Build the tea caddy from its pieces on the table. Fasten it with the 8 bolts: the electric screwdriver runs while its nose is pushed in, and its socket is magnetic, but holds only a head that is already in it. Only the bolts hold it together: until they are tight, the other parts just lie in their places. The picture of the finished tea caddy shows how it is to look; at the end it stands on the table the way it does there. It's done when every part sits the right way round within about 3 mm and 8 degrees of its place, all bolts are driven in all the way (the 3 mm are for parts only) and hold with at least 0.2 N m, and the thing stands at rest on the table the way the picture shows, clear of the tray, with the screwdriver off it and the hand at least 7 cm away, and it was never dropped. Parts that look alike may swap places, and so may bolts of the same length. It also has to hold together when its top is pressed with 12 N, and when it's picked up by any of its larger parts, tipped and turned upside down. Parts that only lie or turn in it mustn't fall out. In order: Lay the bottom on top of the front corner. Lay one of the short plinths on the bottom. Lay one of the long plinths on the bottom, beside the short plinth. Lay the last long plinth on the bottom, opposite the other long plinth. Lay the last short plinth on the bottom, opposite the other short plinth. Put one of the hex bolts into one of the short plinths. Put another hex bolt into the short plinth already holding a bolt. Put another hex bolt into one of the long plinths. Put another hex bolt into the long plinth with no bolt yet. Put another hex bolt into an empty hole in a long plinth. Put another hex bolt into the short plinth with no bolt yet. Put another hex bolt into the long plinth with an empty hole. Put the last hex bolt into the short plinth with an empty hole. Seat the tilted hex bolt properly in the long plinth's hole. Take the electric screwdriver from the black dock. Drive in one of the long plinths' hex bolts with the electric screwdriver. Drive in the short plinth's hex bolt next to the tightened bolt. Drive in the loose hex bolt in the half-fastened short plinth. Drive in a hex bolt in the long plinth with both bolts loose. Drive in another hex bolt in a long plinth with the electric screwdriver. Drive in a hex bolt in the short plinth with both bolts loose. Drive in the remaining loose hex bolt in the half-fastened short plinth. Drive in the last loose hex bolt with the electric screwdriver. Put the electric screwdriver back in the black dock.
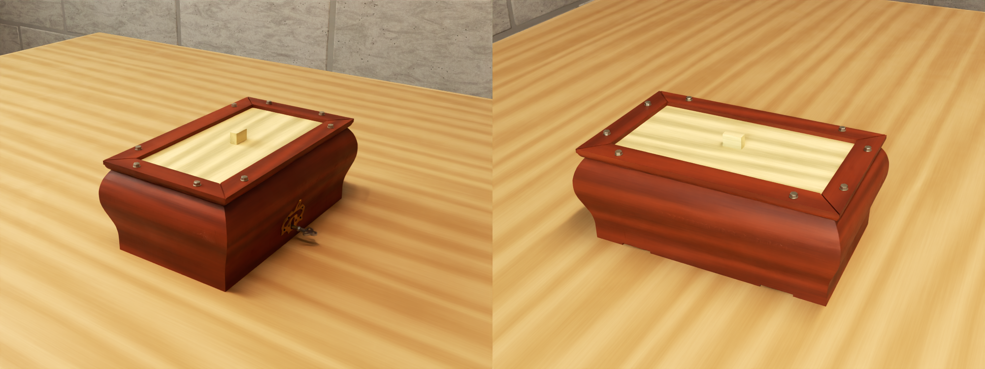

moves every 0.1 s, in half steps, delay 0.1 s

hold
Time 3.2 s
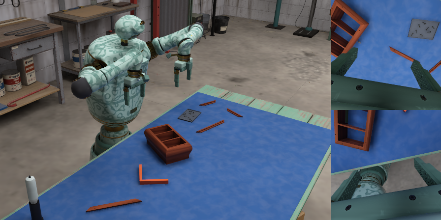C527 R468701664500600500444500417110e415666619 L528698716501600501555498583110e548644786

R499500501
L499500501
hold
L499498501
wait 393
R499500504503500500500
R499500510508500500500
R499502516511502500500e494500500
R499502521514502500500
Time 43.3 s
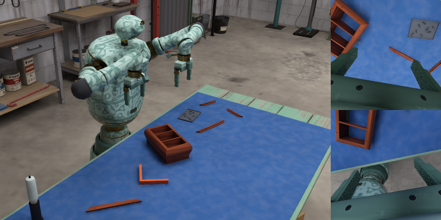C527 R468702666500600505444504417110e415667619 L528698716501600501555498583110e548644786

R497500525518502501500e490502499
R497500531524504501500
R497498540528506500500e487506499
R497494545533508501500e484504499
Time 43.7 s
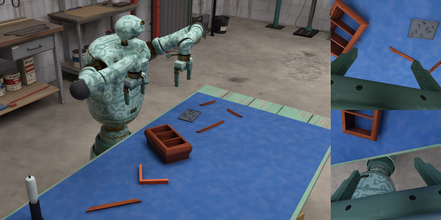C527 R467702672500598520442516420110e413668619 L528698716501600501555498583110e548644786

R500488551537510503500e483506500
R502480555542514503500e480508500
R503472559548518502500e477508500
R509464559554522505500e479512499
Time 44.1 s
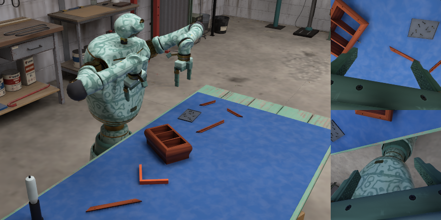C527 R468699683501589547435536433110e410668619 L528698716501600501555498583110e548643786

R517452556558528509500
R523436554562534511500e475512500
R529424548565538514500
R538414532568542516500e473510502
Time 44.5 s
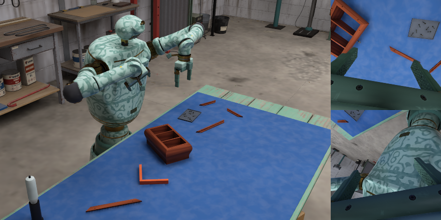C527 R472688695510561579421552469110e406671619 L528698716501600501555498583110e548644786

R551408514574546522500
R561404492578552526500e469512503
R569408467578554532500
R576416440579556536500e468512504
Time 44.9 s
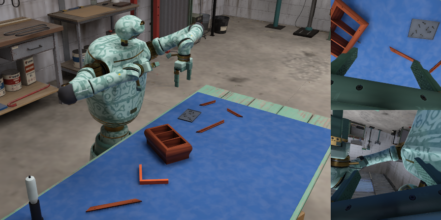C527 R483668697535517592411537527110e400673619 L528698716501600502555498583110e548645786

R580430416581560540500
R581452392582562545500
R577478374584560549500e469510506
R571506359584558552500
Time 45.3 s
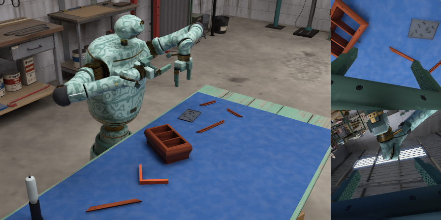C527 R501655677572484568430480569110e394676620 L528698716501600501555498583110e548644786

R558536355585558556500
R546562360585556559500
R534586371587554563500
R525604392587550566500
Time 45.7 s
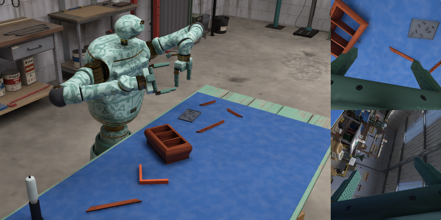C527 R513665647597493523482417553110e389677621 L528698716501600501555498583110e548644786

R516614421584546566500e520500494
R510618448581544566500
R504614476575542563500
R496604496570542563500
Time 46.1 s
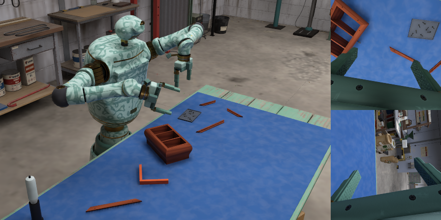C527 R517689631594535498535407491110e393677620 L528698716501600502555498583110e548645786

R489590511560540562500
R482578521549538559500
R473566527540536556500
R468552530533534555500
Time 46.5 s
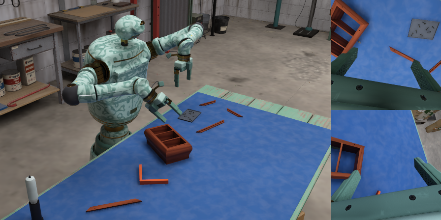C527 R514709634568574498559444442110e405674618 L528698716501600502555498583110e548645786

R463542531526532554500e555484501
R463530529517528548500
R463522526513524544500e545486505
R465514521510522538500
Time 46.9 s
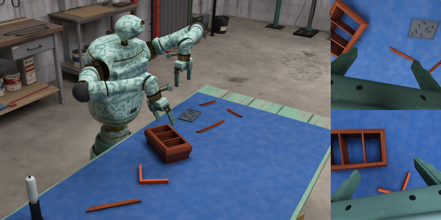C527 R506717640536593501558479421110e416670619 L528698716501600502555498583110e548644786

R468508521506520534500e537486505
R472504517503516531500
R476500513502512527500e530490507
R480494511499510521500
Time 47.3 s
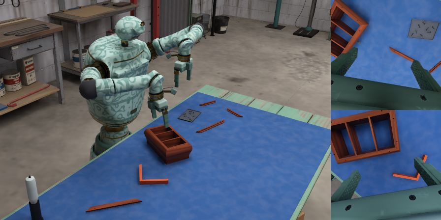C527 R500719644512599502549496413110e423667620 L528698716500600502555498583110e548645786

R482498510499508516500e520494506
R489500506499506513500
R496498501
R496498501499500504500
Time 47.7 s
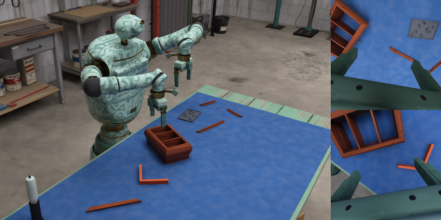C527 R497719645501600501544501410110e428665621 L528698716501600502555498583110e548644786

R496498501499500501500
R499498501
hold
hold
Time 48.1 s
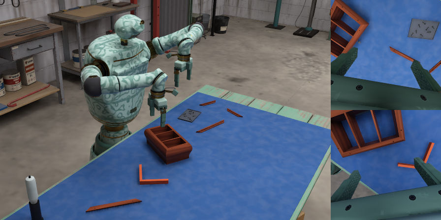C527 R496719645500600500544500410110e428665621 L528698716501600501555498583110e548644786

hold
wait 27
B500498500
B501492500
B503485500
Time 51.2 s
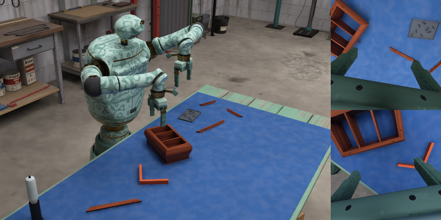C527 R496719645500600500544500410110e428665621 L528698716501600501555499583110e548644785

B504477500
B505470501
B507463501
B508456501
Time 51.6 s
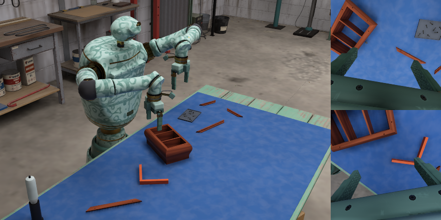C527 R492719635500600500544500410110e424665612 L523698706501600501555499583110e544644777

B508450501
B509445501
B510442500
B511438501
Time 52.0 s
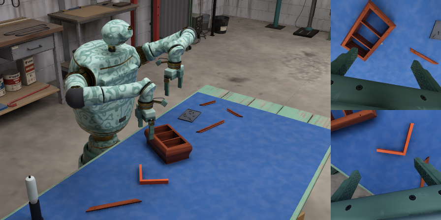C527 R483719614500600500544500410110e416665592 L514698685501600501555498583110e535644757

B511435501
B511434501
B512432501
B511433501
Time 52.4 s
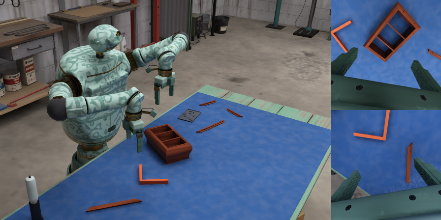C527 R471719587500600500545500411110e405665566 L502698659501600501555498584110e523644732

B511434501
B511436501
B510439501
B510442501
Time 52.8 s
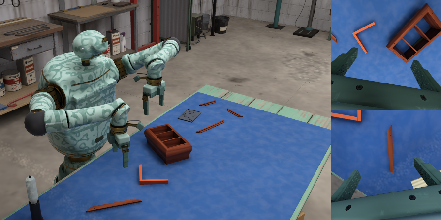C527 R460719561500600500545500411110e393665539 L491698632501600502555498584110e511644705

B510446501
B508451501
B507456501
B506464500
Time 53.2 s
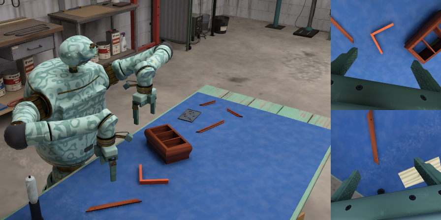C527 R451719540500600501545501411110e384665517 L482698611501600502554498584110e502644683

B505471500
B504478500
B503486500
B501494500
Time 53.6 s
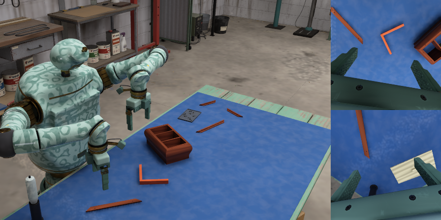C527 R446719529500600501545501411110e379665505 L477698600501600502554498584110e496644671

hold
hold
hold
hold
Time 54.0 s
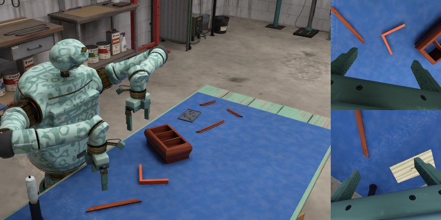C527 R446719528500600500545500411110e378665503 L477698600501600501554498584110e495644669

hold
hold
hold
hold
hold
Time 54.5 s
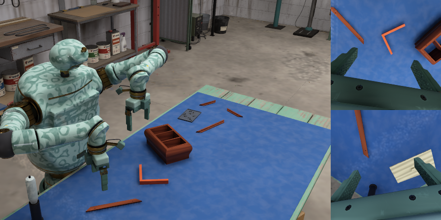C527 R446719528500600500545500411110e378665503 L477698600501600501554498584110e495644669

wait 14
R500498500500500500460
R497500497500494500460
R493502490500486500460
R489508480500474500462
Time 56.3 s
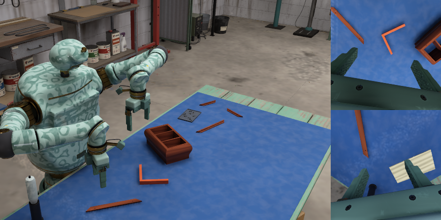C527 R446719528500600500547500412070e378665503 L477698600501600501554498584110e495644669

R484518470500464500500
R480530463500454500500
R477540458500446500500
R477548455500442500500
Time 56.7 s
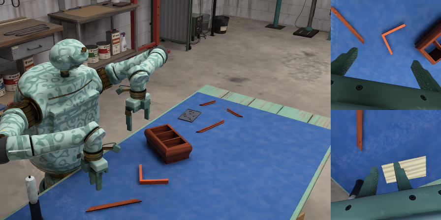C527 R443723522500600501568501427032e373670501 L477698600501600501554498584110e496644669

R476550454499442499500
R476550454499444499500
R476550454500444500500
R477552455500442500500
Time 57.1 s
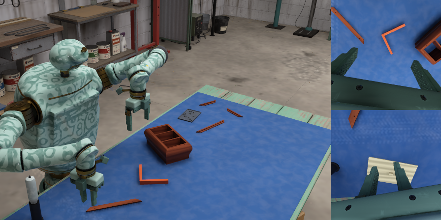C527 R438734512500600501593500462032e366679500 L477698600501600501554498584110e496644669

R477554455499442499500
R476554456499442499500
R476552459499442499500
R476552456500442500500
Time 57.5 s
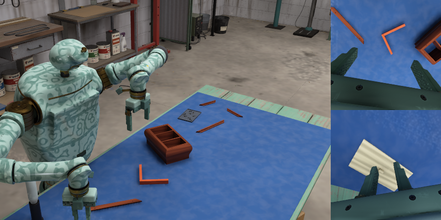C527 R433746503500600501600500505032e360687500 L477698600501600501554498584110e496644669

R478552456500444500500
R478552456499446499500
R479548462499450499500
R484540470499460499500
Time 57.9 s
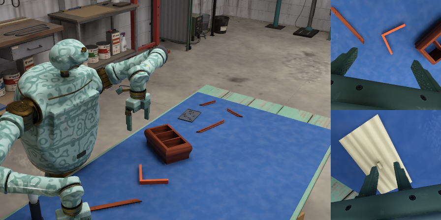C527 R428758493499600501589500546032e357692501 L477698600501600501554498584110e496644669

R490532479499474499500
R496520490500486500500
R499510496500494500500
R500504500
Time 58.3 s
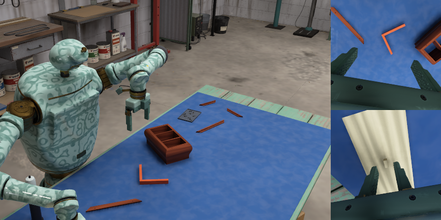C527 R426765488499600500577500564032e356695501 L477698600501600501554498584110e496644669

hold
hold
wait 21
R499502501
R499510501
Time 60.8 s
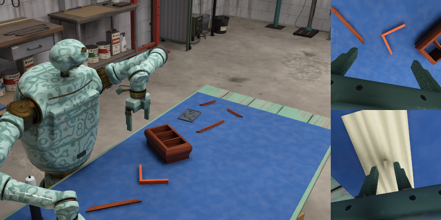C527 R426766488500600500576500565032e356695501 L477698600501600501554498584110e495644669

R500518503499500499500
R500522500e506502500
R500520500
R500514500
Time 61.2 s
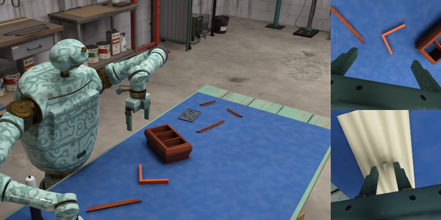C527 R426769488500600500576500565032e356696502 L477698600501600501554498584110e495644669

R499510501
hold
hold
R500498503500500500468
